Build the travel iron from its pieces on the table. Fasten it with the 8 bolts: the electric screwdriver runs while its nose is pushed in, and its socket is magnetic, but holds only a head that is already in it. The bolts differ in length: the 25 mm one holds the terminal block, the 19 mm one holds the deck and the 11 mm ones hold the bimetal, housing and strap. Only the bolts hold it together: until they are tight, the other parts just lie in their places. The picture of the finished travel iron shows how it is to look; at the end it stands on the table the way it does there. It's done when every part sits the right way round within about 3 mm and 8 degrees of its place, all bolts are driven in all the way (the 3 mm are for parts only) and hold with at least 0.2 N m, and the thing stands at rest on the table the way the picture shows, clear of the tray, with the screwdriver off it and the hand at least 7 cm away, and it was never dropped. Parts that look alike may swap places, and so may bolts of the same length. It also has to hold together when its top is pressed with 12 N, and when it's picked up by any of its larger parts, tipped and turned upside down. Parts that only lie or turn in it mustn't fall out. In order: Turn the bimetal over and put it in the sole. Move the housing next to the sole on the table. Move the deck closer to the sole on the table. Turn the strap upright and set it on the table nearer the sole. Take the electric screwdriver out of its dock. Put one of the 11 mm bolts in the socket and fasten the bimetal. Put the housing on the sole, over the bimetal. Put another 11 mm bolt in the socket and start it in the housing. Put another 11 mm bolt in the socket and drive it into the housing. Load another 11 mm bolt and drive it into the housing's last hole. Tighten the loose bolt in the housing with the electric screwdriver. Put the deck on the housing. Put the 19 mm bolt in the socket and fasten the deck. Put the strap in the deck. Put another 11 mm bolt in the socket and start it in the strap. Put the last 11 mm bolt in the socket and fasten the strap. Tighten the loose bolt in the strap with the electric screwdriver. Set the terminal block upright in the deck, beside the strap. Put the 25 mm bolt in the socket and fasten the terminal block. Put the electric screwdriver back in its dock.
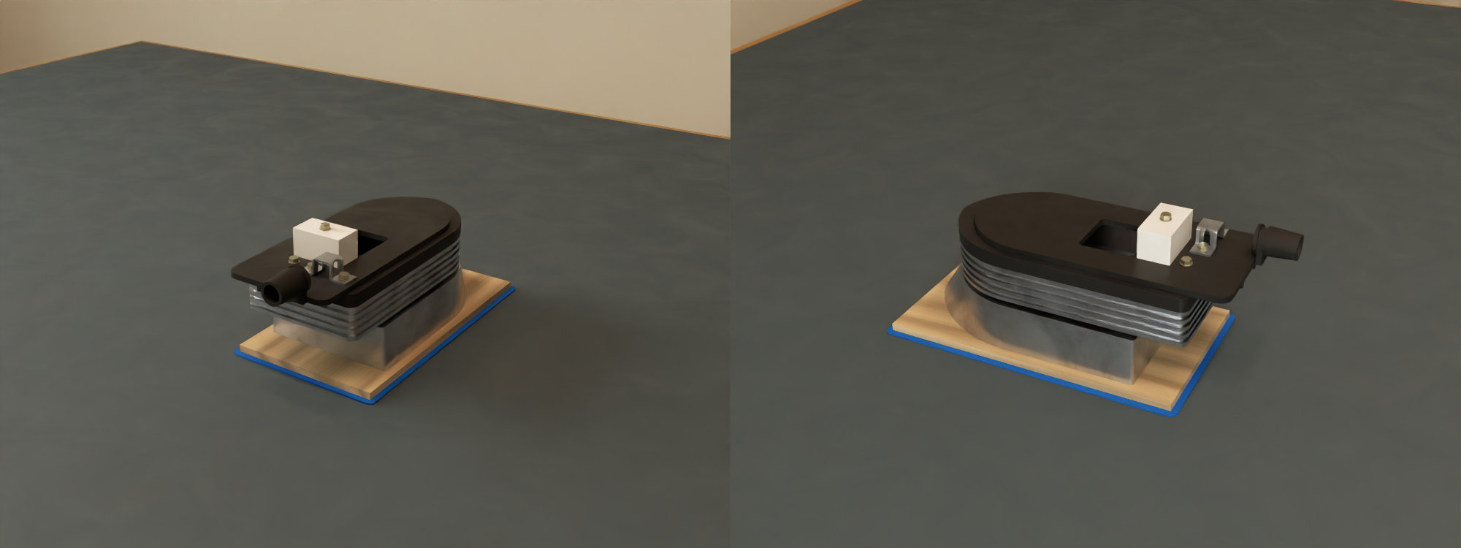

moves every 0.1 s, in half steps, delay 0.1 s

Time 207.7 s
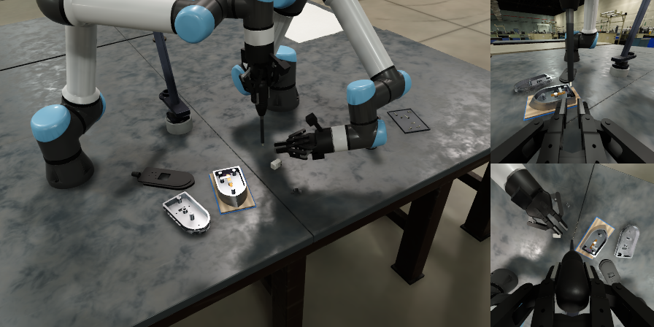C538 R503642508499600500430499429035 L519685508402520507508500600016

R431528480 L542490503496500452500
R425534479500502502500 L538488506496500444500
R423534479 L537488508495500439500
R424530481 L539488507494502437500
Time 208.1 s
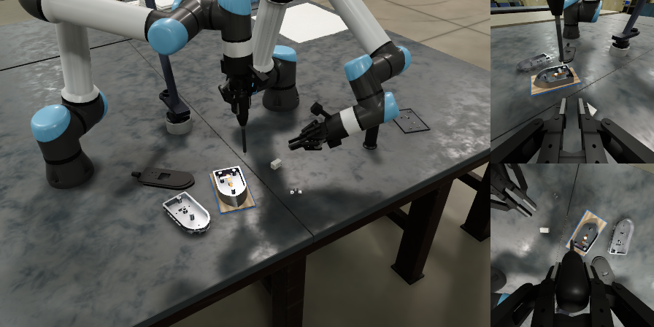C538 R489648503499600500429500429035 L529683509413550507508500600016

R434528483498500502500 L539488507495502439500
R450534487 L538486506496500438500
R469536493 L539484509494500437500
R484534497 L539484509493500439500
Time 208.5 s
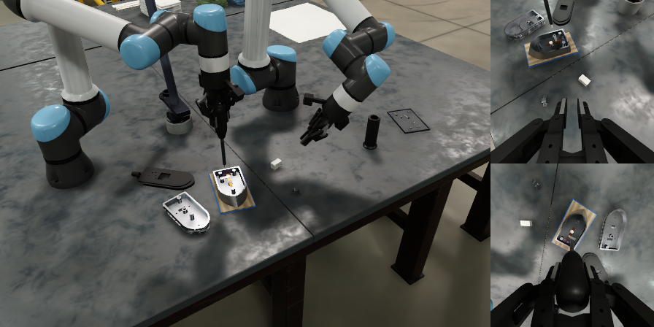C538 R474656500499600499429499430035 L538680510444582505509500600016

R496526499 L539484507495500441500
R500512500 L536486506495500448500
R500502500 L530486505495500456500
L522490503497500467500
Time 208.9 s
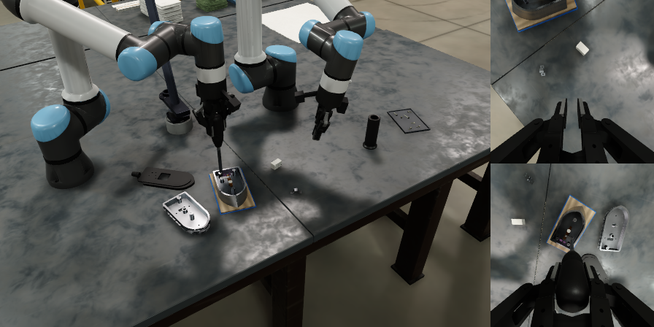C538 R472662499498600499429498430035 L547677512482598501509500600016

L514496503497500477500
hold
L500500500
L500500500500500498500
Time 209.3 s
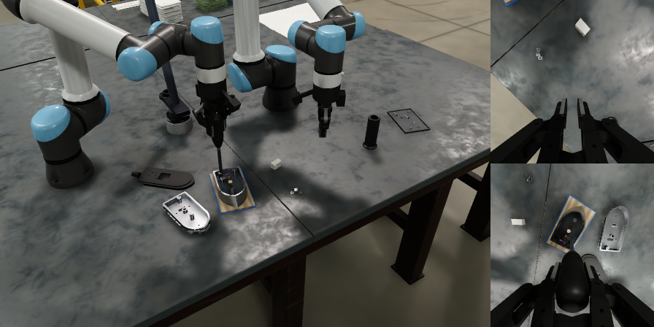C538 R472662499498600499429498430035 L550676513499600499509501600016

hold
hold
hold
hold
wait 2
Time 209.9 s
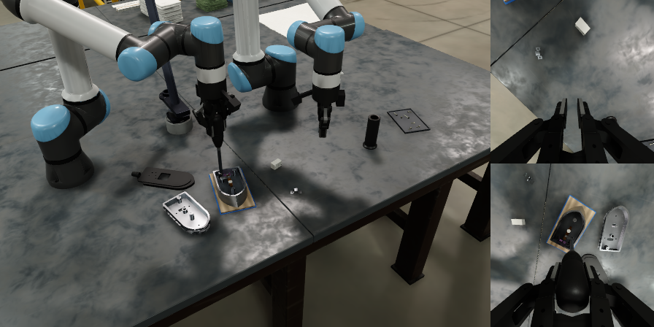C538 R472662499498600499429498430035 L550676513500600499509501600016

hold
hold
hold
hold
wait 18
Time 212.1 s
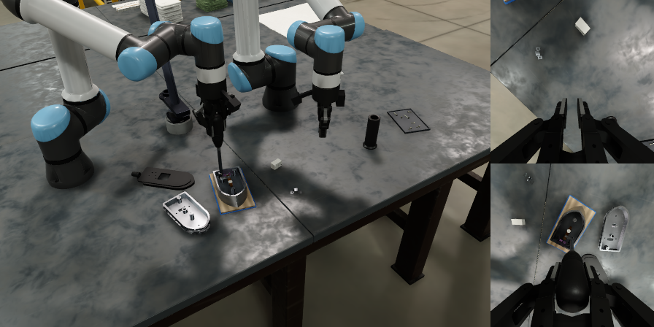C538 R472662499498600499429498430035 L550676513500600499509501600016

hold
hold
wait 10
R500502500
R500506500
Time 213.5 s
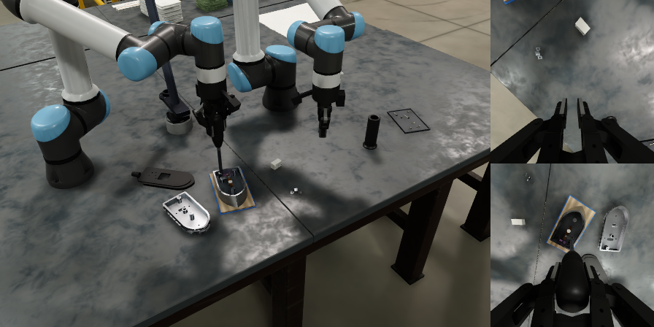C538 R472662499498600499429498430035 L550676513500600499509501600016

R500510502
R502508502
R502508500
R500506500
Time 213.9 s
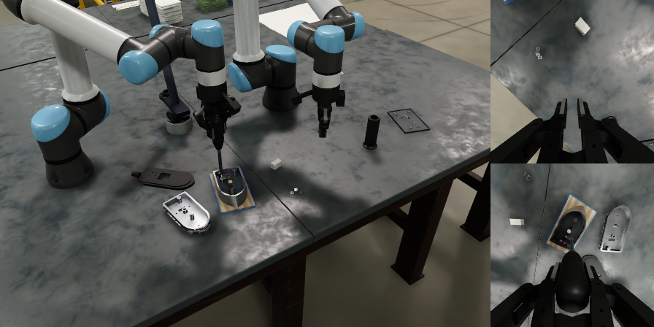C538 R473664499498600499429498430035 L550676513500600499509501600016

R498506500
R498506500
R500506498
R500506498
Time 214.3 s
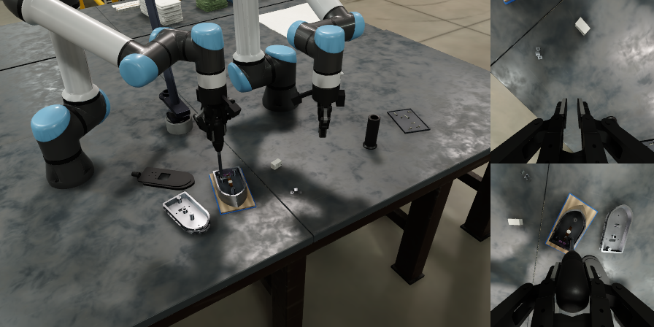C538 R472666499498600499429498430035 L550676513500600499509501600016

R500506500
R500508502
R500498500
hold
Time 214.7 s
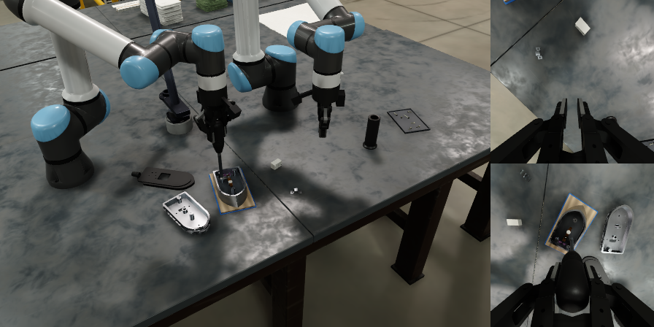C538 R472667499498600499429498430035 L550676513500600499509501600016

hold
hold
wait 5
R500502500
R502504498
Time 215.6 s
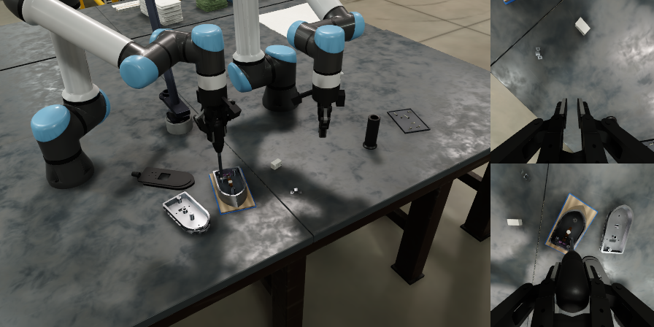C538 R472666499498600499429498430035 L550676513500600499509501600016

hold
R502502500
R501502504
R501504506
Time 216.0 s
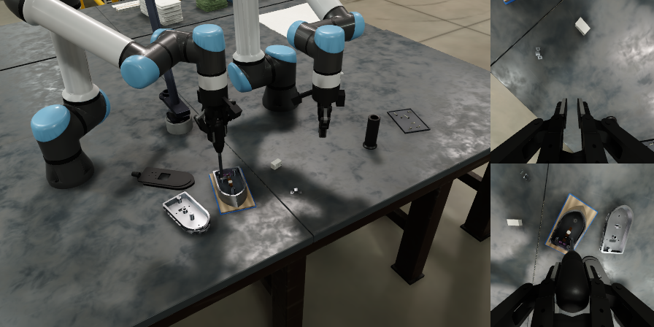C538 R473666499498600499429498430035 L550676513500600499509501600016

R499504506
R495502503
R494502499
R495504497
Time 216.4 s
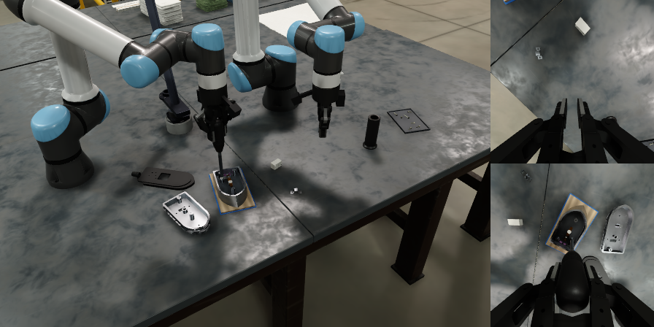C538 R472666500499600499429498430035 L550675513500600499509501600016

R499504494
R501502494
R503500497
R504502499
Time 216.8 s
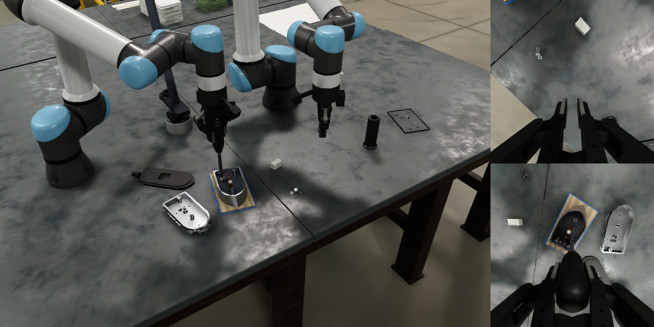C538 R472667499499600500429499430035 L550675513500600499509501600016

R504502501
R503502503
R502502502
R500502502
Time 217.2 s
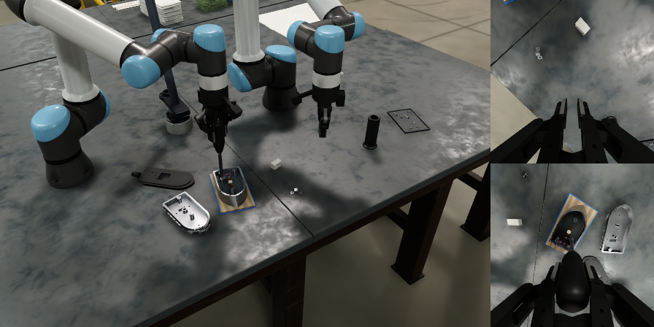C538 R473667499497600499429497430035 L550675513500600499509501600016

hold
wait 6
R500504500
R500506500
R500508500
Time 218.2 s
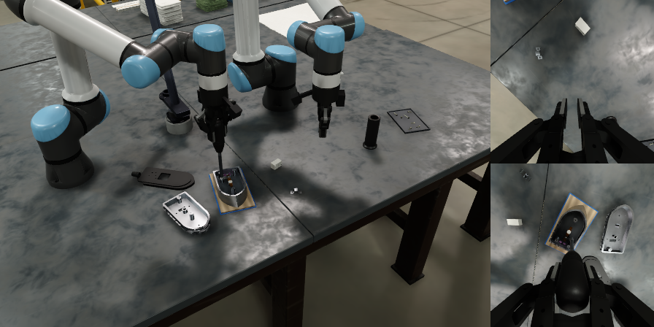C538 R473667500498600499429498430035 L550675513500600499509501600016

hold
R500506500
R500508500
hold
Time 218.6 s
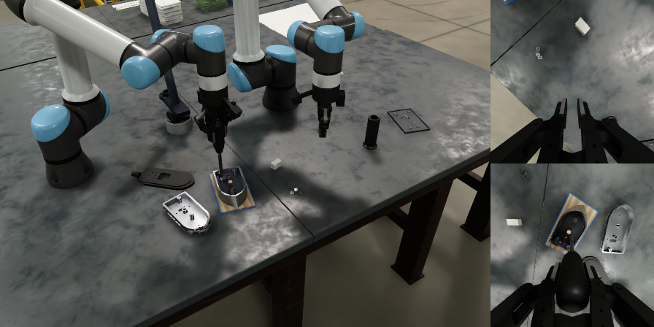C538 R473667500498600499429498430035 L550675513500600499509501600016

hold
R500508500
hold
hold
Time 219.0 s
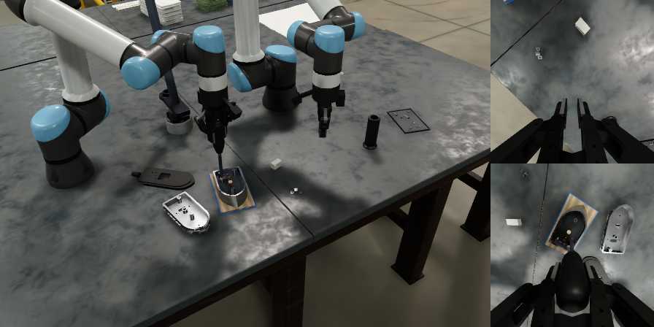C538 R473668500498600499429498430035 L550675513500600499509501600016

R500508500
hold
hold
R500508500
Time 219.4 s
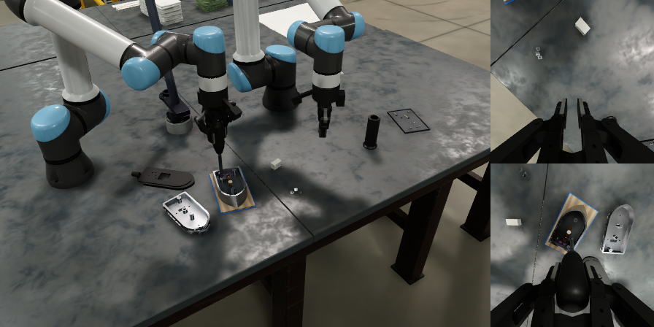C538 R473668500498600499429498430035 L550675513500600499509501600016

hold
R500508500
hold
hold
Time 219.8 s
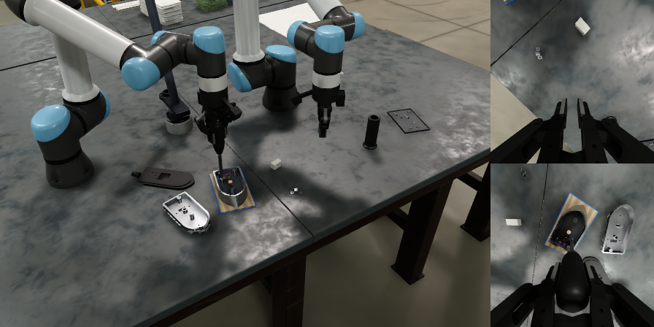C538 R473668499498600499429498430035 L550675513500600499509501600016

hold
hold
R500508500
hold
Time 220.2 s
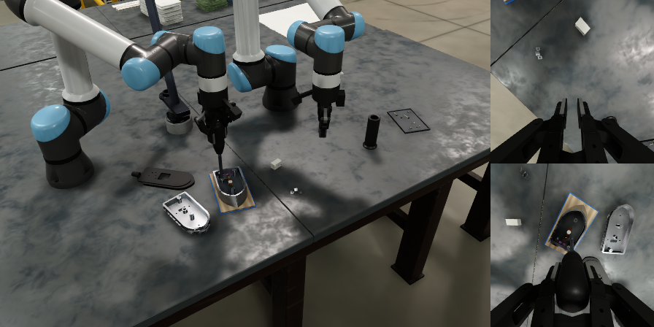C538 R473668499498600499429498430035 L550675513500600499509501600016

hold
hold
R500508500
hold
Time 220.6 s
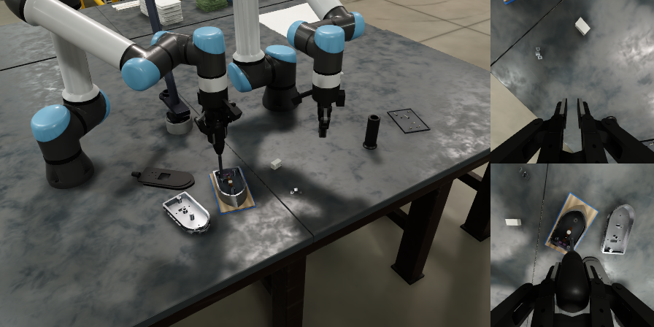C538 R473668499498600499429498430035 L550675513500600499509501600016

hold
R500508500
hold
hold
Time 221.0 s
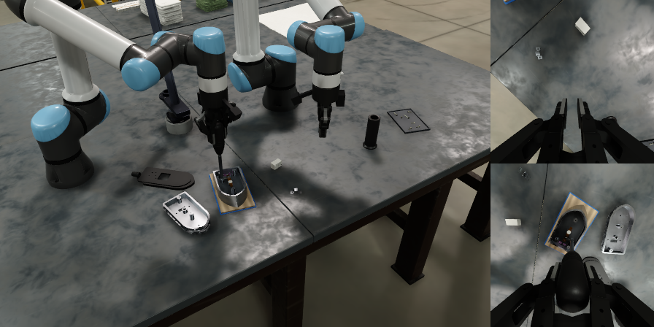C538 R473668499498600499429498430035 L550675513500600499509501600016

R500508500
hold
R502508500
hold
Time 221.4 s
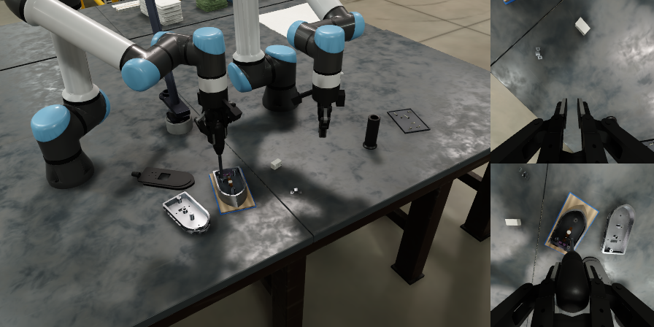C538 R473668499498600499429498430035 L550675513500600499509501600016

R500508500
hold
R500508500
hold
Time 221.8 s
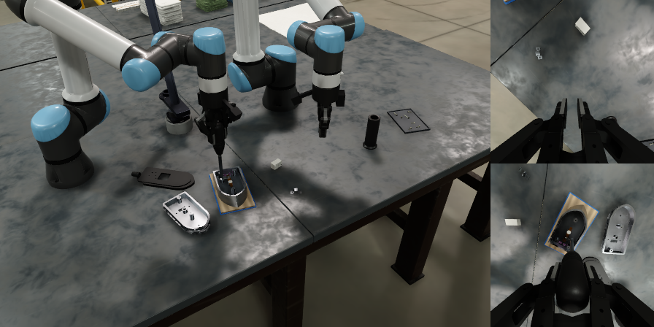C538 R473668500498600499429498430035 L550675513500600499509501600016

R500510500
hold
R500508500
hold
